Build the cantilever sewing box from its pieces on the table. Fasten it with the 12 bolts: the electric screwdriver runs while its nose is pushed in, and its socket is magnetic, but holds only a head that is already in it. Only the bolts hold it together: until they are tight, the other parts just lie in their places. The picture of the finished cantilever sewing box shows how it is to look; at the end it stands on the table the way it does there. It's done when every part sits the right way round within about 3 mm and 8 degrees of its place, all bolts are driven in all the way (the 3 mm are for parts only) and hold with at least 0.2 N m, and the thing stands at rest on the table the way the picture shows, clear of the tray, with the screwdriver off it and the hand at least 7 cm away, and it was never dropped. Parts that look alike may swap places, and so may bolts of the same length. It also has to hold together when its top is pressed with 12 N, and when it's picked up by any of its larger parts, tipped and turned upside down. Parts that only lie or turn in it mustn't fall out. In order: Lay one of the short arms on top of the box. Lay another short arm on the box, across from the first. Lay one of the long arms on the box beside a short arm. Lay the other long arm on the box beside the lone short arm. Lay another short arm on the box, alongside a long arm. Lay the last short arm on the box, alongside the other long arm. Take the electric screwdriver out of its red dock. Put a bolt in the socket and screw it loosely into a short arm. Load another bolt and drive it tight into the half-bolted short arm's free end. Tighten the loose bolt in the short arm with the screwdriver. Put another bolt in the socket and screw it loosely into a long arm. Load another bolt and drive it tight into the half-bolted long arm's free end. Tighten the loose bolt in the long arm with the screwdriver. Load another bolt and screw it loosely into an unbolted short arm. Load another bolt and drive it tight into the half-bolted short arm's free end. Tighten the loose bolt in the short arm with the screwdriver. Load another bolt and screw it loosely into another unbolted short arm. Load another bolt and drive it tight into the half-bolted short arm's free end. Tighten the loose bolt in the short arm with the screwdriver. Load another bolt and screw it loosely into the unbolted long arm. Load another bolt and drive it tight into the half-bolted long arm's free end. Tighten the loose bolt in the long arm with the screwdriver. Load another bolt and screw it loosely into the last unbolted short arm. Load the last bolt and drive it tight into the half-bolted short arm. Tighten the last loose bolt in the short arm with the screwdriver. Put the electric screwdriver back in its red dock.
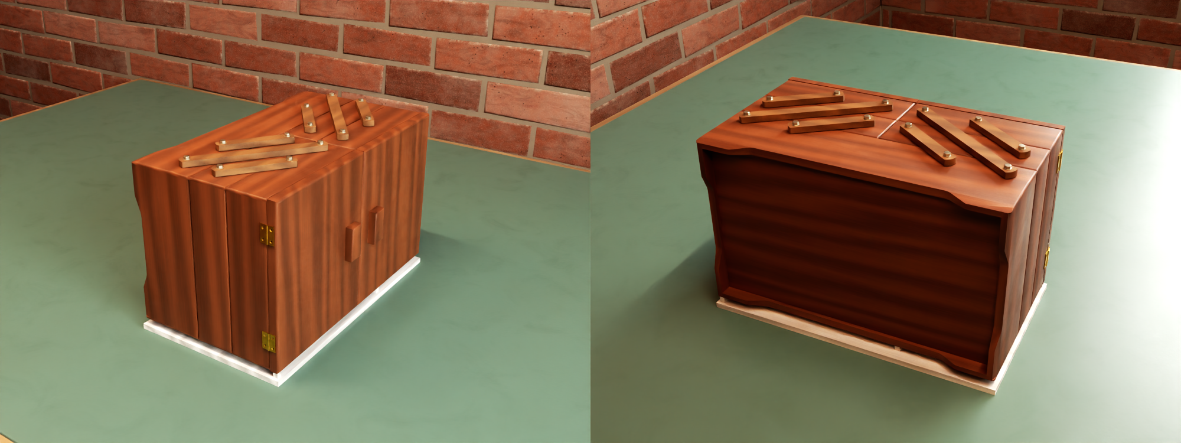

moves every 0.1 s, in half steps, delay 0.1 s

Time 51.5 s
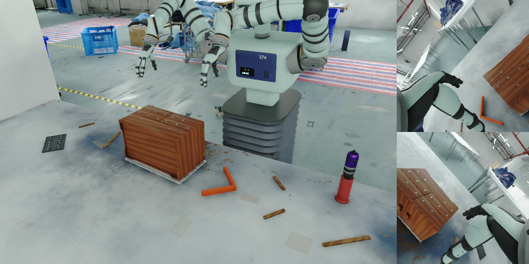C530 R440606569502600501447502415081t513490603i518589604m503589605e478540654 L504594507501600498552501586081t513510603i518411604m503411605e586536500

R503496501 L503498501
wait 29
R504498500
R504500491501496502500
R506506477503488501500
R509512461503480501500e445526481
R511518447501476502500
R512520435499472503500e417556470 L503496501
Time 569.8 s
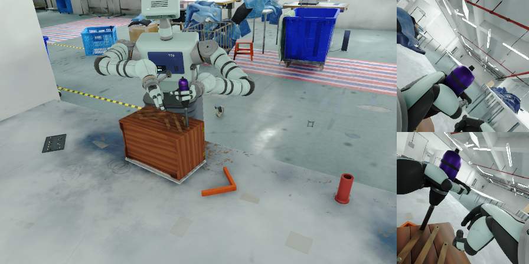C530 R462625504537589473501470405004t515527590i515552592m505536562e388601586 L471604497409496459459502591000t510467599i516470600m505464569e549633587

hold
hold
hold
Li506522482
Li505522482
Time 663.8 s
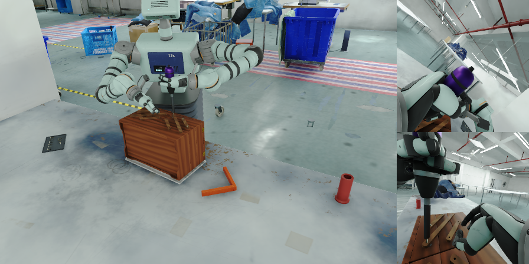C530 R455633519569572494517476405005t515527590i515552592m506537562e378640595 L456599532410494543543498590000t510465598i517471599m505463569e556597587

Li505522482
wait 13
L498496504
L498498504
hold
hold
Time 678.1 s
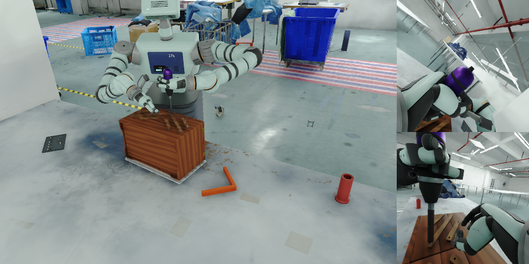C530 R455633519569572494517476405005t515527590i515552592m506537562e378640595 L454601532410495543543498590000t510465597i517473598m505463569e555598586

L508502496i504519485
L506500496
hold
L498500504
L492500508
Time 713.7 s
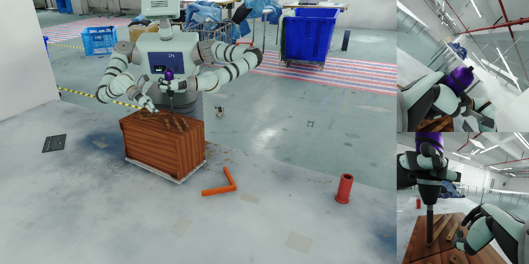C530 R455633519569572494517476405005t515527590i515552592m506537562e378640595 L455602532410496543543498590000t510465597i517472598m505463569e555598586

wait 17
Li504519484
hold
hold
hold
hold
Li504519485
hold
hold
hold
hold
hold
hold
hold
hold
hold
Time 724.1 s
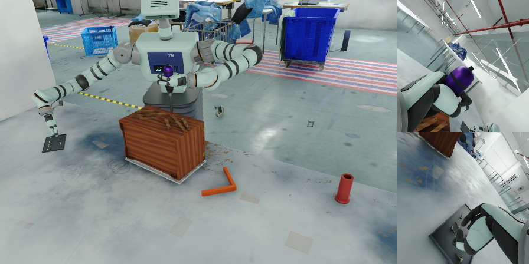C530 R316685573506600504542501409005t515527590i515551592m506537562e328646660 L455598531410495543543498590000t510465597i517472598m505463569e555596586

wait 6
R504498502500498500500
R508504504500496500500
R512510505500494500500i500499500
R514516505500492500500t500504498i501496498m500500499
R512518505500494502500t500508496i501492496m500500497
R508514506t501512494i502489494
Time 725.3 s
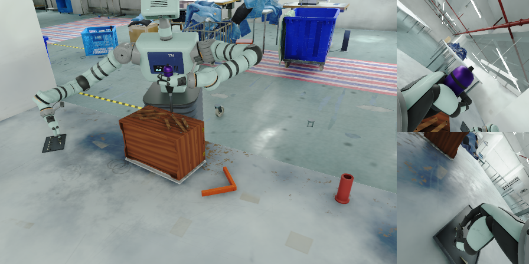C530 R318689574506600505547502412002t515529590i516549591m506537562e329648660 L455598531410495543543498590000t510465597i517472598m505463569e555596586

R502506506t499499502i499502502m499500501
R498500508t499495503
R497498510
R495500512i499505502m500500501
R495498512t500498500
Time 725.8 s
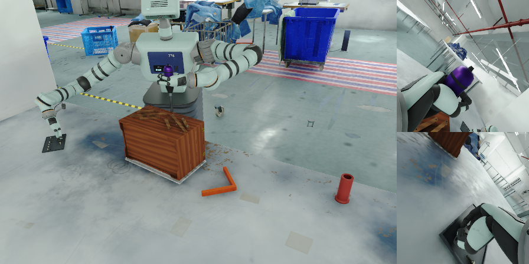C530 R318691575505600505547502412001t514529590i515549592m505537562e329649661 L455598531410495543543498590000t510465597i517472598m505463569e555596586

R495492510
R494486508
R494478502
R492474498
R492478496
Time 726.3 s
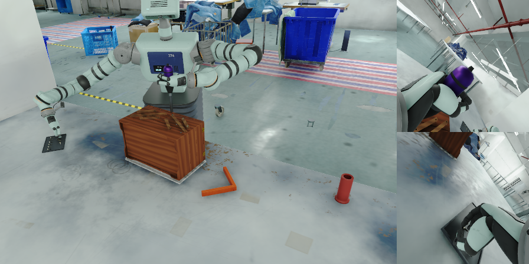C530 R316688577505600505547502412004t514528590i515551592m505537562e328647662 L455598531410495543543498590000t510465597i517472598m505463569e555596586

R494484496
R498490498
Li504519484
hold
hold
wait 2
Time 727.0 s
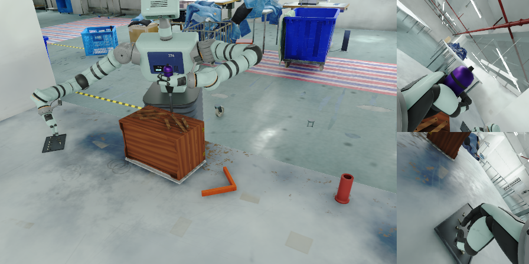C530 R315686576505600505547502412004t514528590i515551592m505537562e327646661 L455598531410495543543498590000t510465597i517472598m505463569e555596586

Li504519485
hold
hold
hold
hold
hold
hold
hold
hold
hold
hold
Li504520484
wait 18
R500496500502502496500
R498494498502504494500
R496492496503510490500
R492490494507516484500
R490490493509518479500
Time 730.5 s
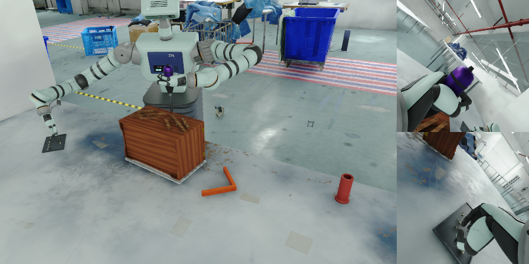C530 R314685575512599507542501409004t514528590i515551592m505537562e327644658 L455598531410495543543498590000t510465597i517472598m505463569e555596586

R489490491507520480500
R492496492507518482500
R492502494507516484500
R496506496503510488500
R500506500502506496500
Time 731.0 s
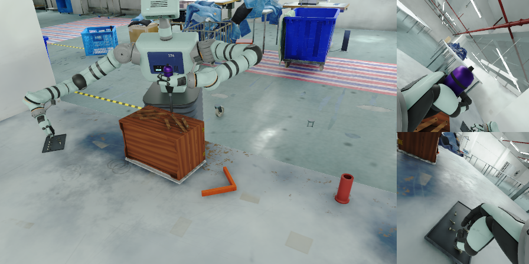C530 R312685573532594511527502404004t514528590i515551592m505537562e327643652 L455598531410495543543498590000t510465597i517472598m505463569e555596586

R500502500 Li504519484
R502498502500500500500
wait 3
Li504519485
hold
hold
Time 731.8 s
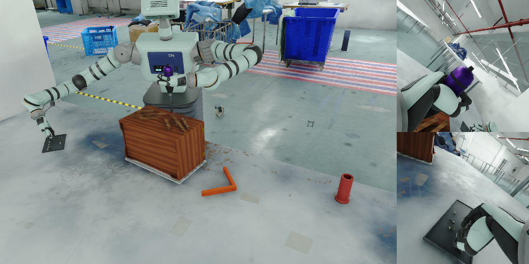C530 R312686572533594511526502403004t514528590i515551592m505537562e327644652 L455598531410495543543498590000t510465597i517472598m505463569e555596586

hold
hold
hold
hold
hold
hold
hold
hold
Li504520484
hold
hold
hold
hold
hold
hold
hold
hold
hold
hold
hold
hold
hold
hold
hold
hold
hold
hold
hold
hold
hold
hold
hold
hold
hold
hold
hold
hold
Li504519484
hold
hold
hold
hold
Li504519485
hold
hold
hold
hold
hold
hold
hold
hold
hold
hold
Li504520484
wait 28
Li504519484
hold
hold
hold
hold
Li504519485
R502498502498496500500
R506498504494486502500
R508500504490478505500
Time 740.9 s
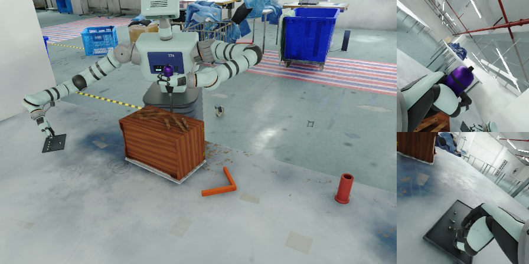C530 R312687572532594510531500405004t514528590i515551592m505537562e327644652 L455598531410495543543498590000t510465597i517472598m505463569e555596586

R510500505488472507500
R512500505486470507500
R512500503486470507500
R510498503488470507500
R510498503488470505500
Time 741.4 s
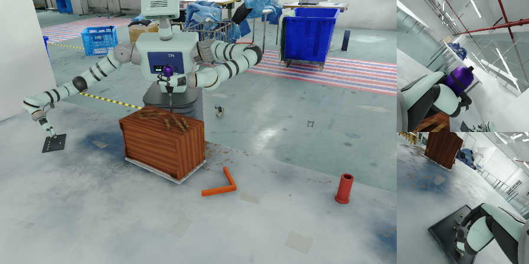C530 R314688573523597507556492418004t514528590i515551592m505537562e329645649 L455598531410495543543498590000t510465597i517472598m505463569e555596586

R512502505488470505500
R510502505488472507500
R508504504490478505500 Li504520484
R506508502
R504510502
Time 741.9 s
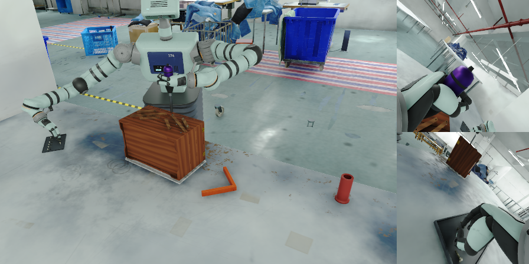C530 R316690573519598502573488432004t514528590i515551592m505537562e330646646 L455598531410495543543498590000t510465597i517472598m505463569e555596586

R502508502
R500504504
Rt500499502
R502502502
Rt500500502i500498500
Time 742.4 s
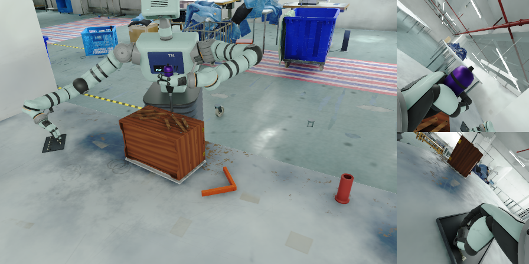C530 R316691573519598502573488432003t515529589i515551592m505537562e330646645 L455598532410495543543498590000t510465597i517472598m505463569e555596586

R502502502500500500500t500501501i500497499m500500499
Rt501503500i501496498m500500497
Rt501504499i501495497
Rm500500497
Rt500503500m500500497
Rt500502500i500498500
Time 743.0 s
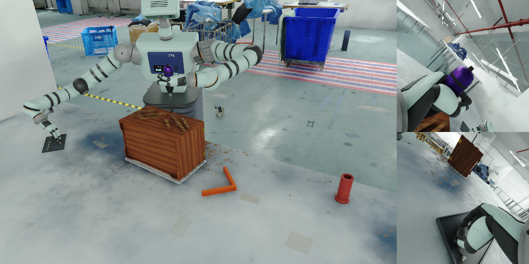C530 R316691573518598502573488432000t516533588i516546589m505537559e330647645 L455598531410495543543498590000t510465597i517472598m505463569e555596586

Rt500502500i500498500m500500497
Rt500502500
Rt500503500i500497500m500500497
hold
Ri501497499m500500498
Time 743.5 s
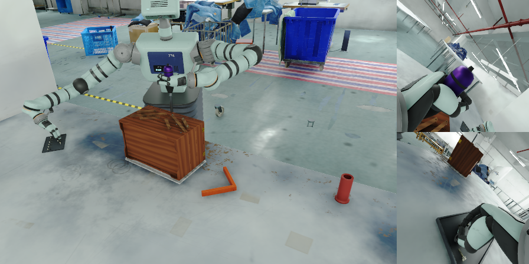C530 R316691573519598502573488432000t515534589i516545590m505537555e330647645 L455598531410495543543498590000t510465597i517472598m505463569e555596586

Rt500503499i501496498m500501498
hold
hold
hold
hold
R502498502500502500500
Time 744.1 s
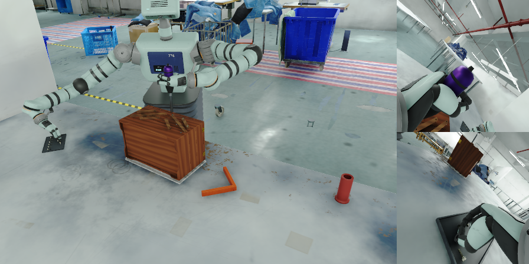C530 R316691573519598502573488432000t515534589i516545590m505538553e330647645 L455598531410495543543498590000t510465597i517472598m505463569e555596586

R500496504502512502500
R498496506506522506500
R496496506508528506500
R496496506508530506500
R496498506508532506500 Li504519484
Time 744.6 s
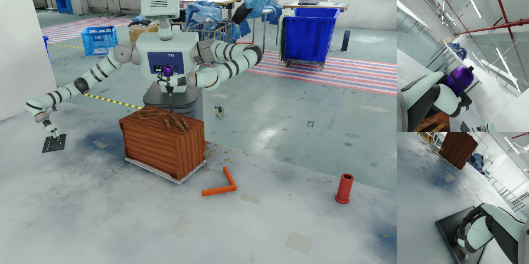C530 R315691574515599505558495419000t515534589i516545591m505538553e329648652 L455598531410495543543498590000t510465597i517472598m505463569e555596586

R496496504508532506500i500497498
R498496504506526506500t500501499i500499499
R498498504504518504500t500499500i500501500
R500498504502510502500
Rt500498500i500502500 Li504519485
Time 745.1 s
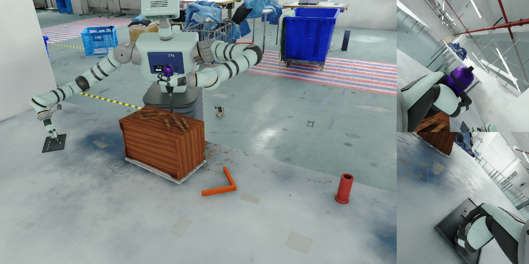C530 R314691575512599508540502408000t515533589i516546590m505538553e328647658 L455598531410495543543498590000t510465597i517472598m505463569e555596586

R502494502t500497500i500503500
R500492502t500496500i500504500m500500502
R498488502500500498500t500496501i499504501m500499505e502502492
R498482502502502494500m500498506
R492480498505506486500m500499506
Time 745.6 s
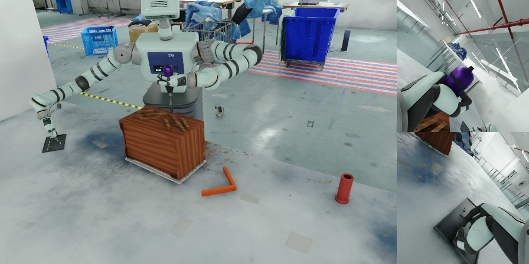C530 R314689575515599508539502408002t515529590i515550591m505536557e328647657 L455598531410495543543498590000t510465597i517472598m505463569e555596586

R482480495509510477500m500500505
R482486495509510477500m500500502
R486490497507508484500m500500502
R492492500503506490500
hold
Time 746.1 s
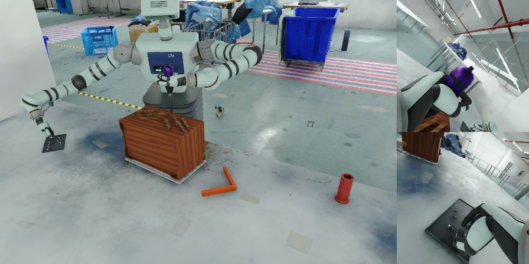C530 R310687573532594513532502405003t515528590i515551591m505536561e327643650 L454598531410495543543498590000t510465597i517472598m505463569e555596586

Rm500501501 Li504520484
R502496502
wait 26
Li504519484
hold
hold
hold
hold
Li504519485
hold
hold
hold
hold
hold
hold
hold
hold
hold
hold
Li504520484
hold
hold
hold
hold
hold
hold
hold
hold
hold
hold
hold
hold
hold
hold
hold
hold
hold
hold
hold
hold
R504496504
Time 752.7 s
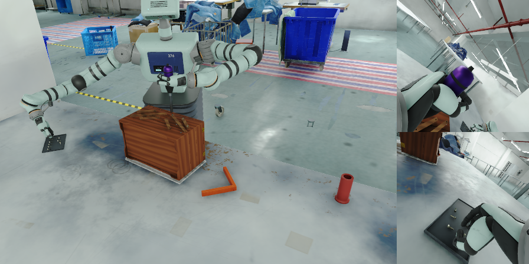C530 R310687573532594513532502405003t515528590i515551591m505537562e327643650 L455598531410495543543498590000t510465597i517472598m505463569e555596586

R514500505500506500500
R522506507500510500500
R523510509500510500500
R518512507500508500500
R510512505
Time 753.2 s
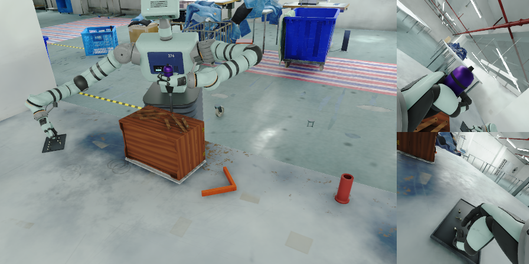C530 R315690575533594511525502403003t515528590i515551591m505537562e328647656 L455598531410495543543498590000t510465597i517472598m505463569e555596586

R504510504
R502510502 Li504519484
R502508500
R502506502t499499501
hold
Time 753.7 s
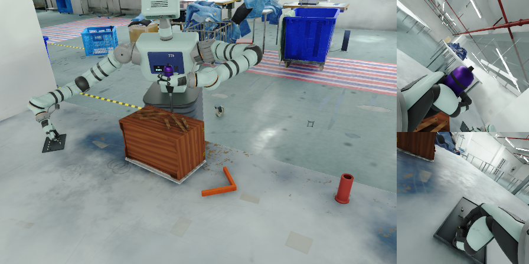C530 R315691575533594510524502403003t515528589i515550591m505537562e329648656 L455598532410494543543498590000t510465597i517472598m505463569e555596586

Rt499503500i500498500m500500499
Rt500506498i501494498m500500497 Li504519485
Rt500509497i501492497
Rm500500497
Rt500505499i501496499m500500497
Rt500505499i501496499
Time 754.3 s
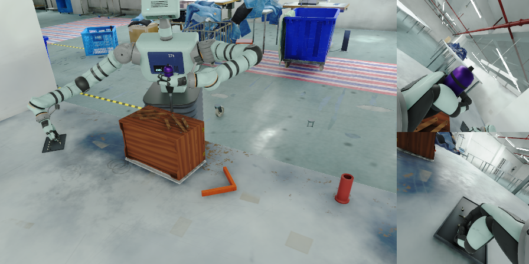C530 R315692574533594510525502403000t516533588i516545589m505537559e329648656 L455598531410494543543498590000t510465597i517472598m505463569e555596586

Ri501495499m500500497
Rt500506498i501495498
Ri500494498m500500498
Rm500500498
Rm500500498
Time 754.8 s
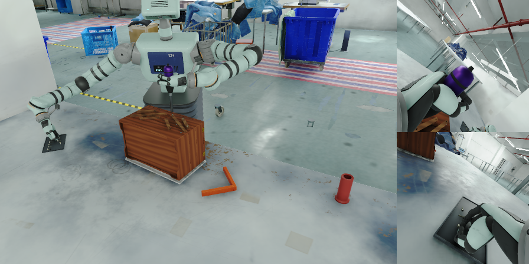C530 R315692574533594510525502403000t516534588i516545590m505537555e329648656 L455598532410494543543498590000t510465597i517472598m505463569e555596586

Ri501494497
Rt500507497m500501498 Li504520484
hold
Rt500508496i501493496
R500500502t501509495i502492495
R500496502
R500492502
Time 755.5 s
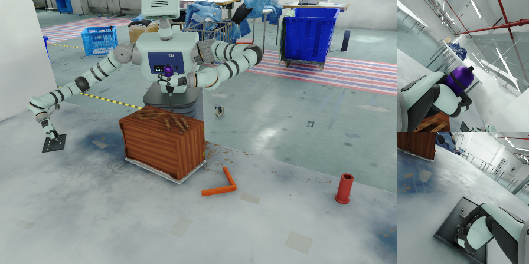C530 R315692574533594510525502403000t516534589i516545590m505538552e329648656 L455598531410494543543498590000t510465597i517472598m505463569e555596586

R500486502
R502484502
R502486504
R502490504
hold
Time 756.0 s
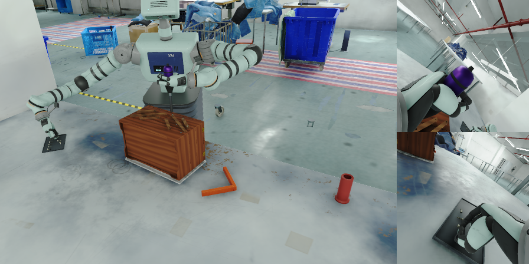C530 R315689575533594510525502403000t516534589i516545590m505538552e328646656 L455598531410495543543498590000t510465597i517472598m505463569e555596586

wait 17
Li504519484
hold
hold
hold
Li504519485
hold
hold
hold
hold
hold
hold
hold
hold
hold
hold
Li504520484
hold
hold
hold
hold
hold
hold
R504494502
R508490500500500498500
R516486499500500494500
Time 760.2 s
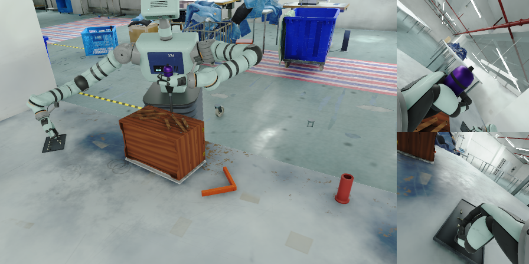C530 R316689574534594511525502403000t516534589i516545590m505538552e328646656 L455598531410495543543498590000t510465597i517472598m505463569e555596586

R526480499502498492500
R532476498503498490500
R536474498503498490500
R538474498501496488500t501509495
R538472498501496488500
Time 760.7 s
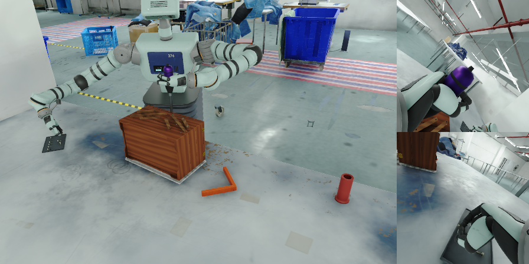C530 R325683573542590513527502404000t516534589i516545590m505538552e327645657 L455598531410495543543498590000t510465597i517472598m505463569e555596586

R538472498503498488500
R540472496503498488500i502491495
R540472496501496488500
R538472496501496488500
R536474496501496488500
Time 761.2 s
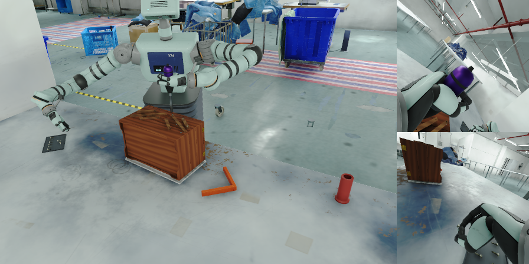C530 R335676572551584517530501405000t516534589i516545590m505538552e327644656 L455598531410495543543498590000t510465597i517472598m505463569e555596586

R536472496503496488500
R538472496503498488500
R540474496501498488500
R540474496501496488500
R538472496503496488500
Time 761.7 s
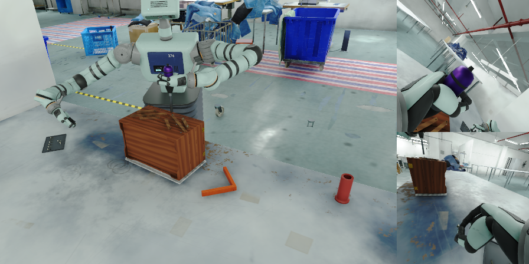C530 R346670570559578521533500406000t516534589i516545590m505538552e327644654 L455598531410495543543498590000t510465597i517472598m505463569e555596586

R538472496503498488500 L498494508498502500500
R540474496501498488500 L495492516496506502500
R540474494501496488500e509510481 L490486529494514504500i504519484
R538474494503496488500 L482478541492522508500
R536474496503496488500 L477476549493526510500
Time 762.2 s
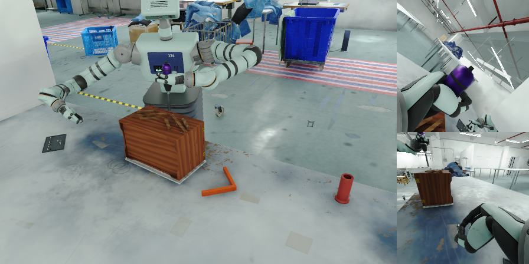C530 R357663568567570525536499407000t516534589i516545590m505538552e328644651 L452596537415493552552503585000t510465597i517472598m505463569e554597585

R536474498501498488500 L475478551491528511500
R538474498501498488500 L475480553489530511500
R538474498503496488500 L477480551491530513500i504519485
R536474498503496488500 L477480549491530513500
R538472498501498488500 L475482547489530513500
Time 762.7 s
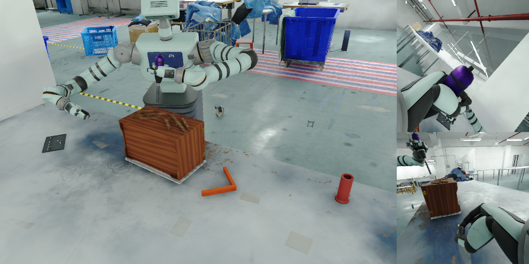C530 R367656567574561529539498408000t516534589i516545590m505538552e329645648 L445591552434489574572517567000t510465597i517472598m505463569e548599581

R538474498501498488500 L474484545489530513500
R536476496503496488500 L476486543491530513500
R538474494503496488500 L478488543491530513500
R538474494501498488500 L478490541491530513500
R538476496501498490500 L478490539489530513500
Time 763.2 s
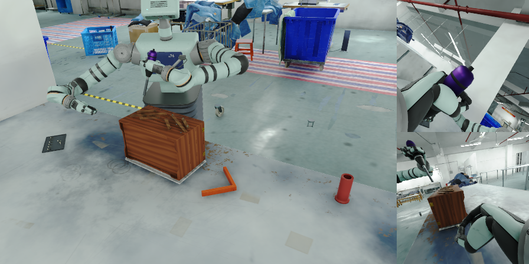C530 R378650566579552533541495409000t516534589i516545590m505538552e330646644 L439588564459490591585532542000t510465597i517472598m505463569e536603575

R540474496503498490500 L478490537489530513500
R540474496503496488500 L476492535491528511500
R540474496501496488500 L474494533491528511500
R540474496501498488500 L474498529489530513500
R540474498503498488500 L473504527489530513500i504520484
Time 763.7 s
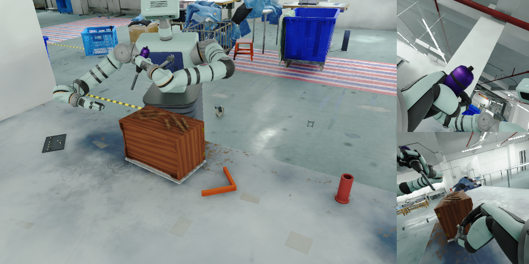C530 R388643564583542537543493410000t516534589i516545590m505538552e333647639 L432587573487496599588545513000t510465597i517472598m505463569e519605571

R540472498503498488500 L473510523491528513500
R540472498501498488500 L475516517491526513500
R540472498501496488500 L479522511493522510500
R538474498503496488500 L484524505494514506500
R532478498503498490500 L492522500496506502500
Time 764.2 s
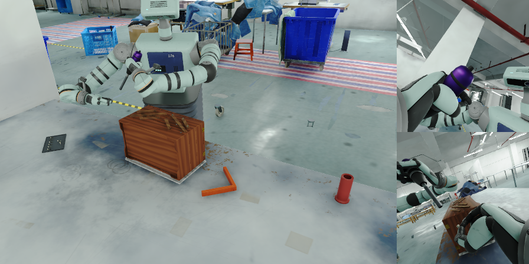C530 R399636563586531541545491411000t516534589i516545590m505538552e337649634 L426593576509502600584554491000t510465597i517472598m505463569e501609571

R524484499 L498514500496502502500
R516490501500500496500 L500506502
L502498504
hold
hold
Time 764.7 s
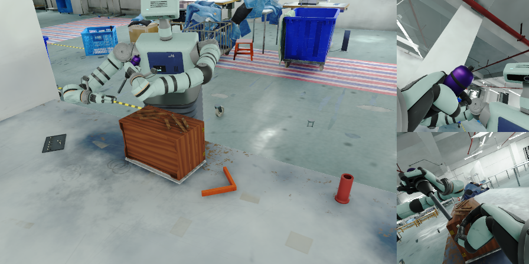C530 R402634563587528541545490411000t516534589i516545590m505538552e338650633 L425596576510503599583554490000t510465597i517472598m505463569e499610571

R502496502
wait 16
Li504519484
hold
hold
hold
hold
hold
hold
Li504519485
L502498504
L500500502
L498504500
L496508500
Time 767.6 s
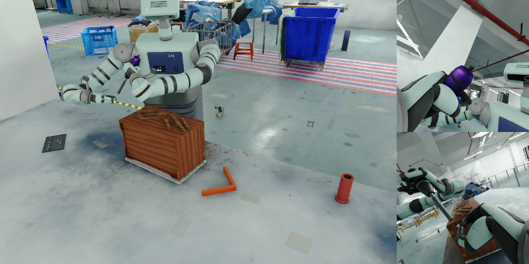C530 R402634562587528541545490411000t516534589i516545590m505538552e338650632 L425597575510503599584554490000t510465597i517472598m505463569e498610572

L498506500
L498502502
L500500504
hold
hold
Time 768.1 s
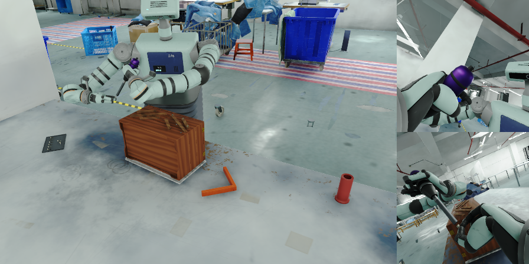C530 R402634562587528541545490411000t516534589i516545590m505538552e338650632 L424599575510503599583554490000t510465597i517472598m505463569e496611572

hold
hold
hold
hold
hold
hold
Rt501509495
hold
hold
hold
hold
hold
Li504519484
Ri502491494
hold
hold
hold
Li504519485
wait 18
Li504519484
hold
hold
L500496504
L496496506
L496496506i504519485
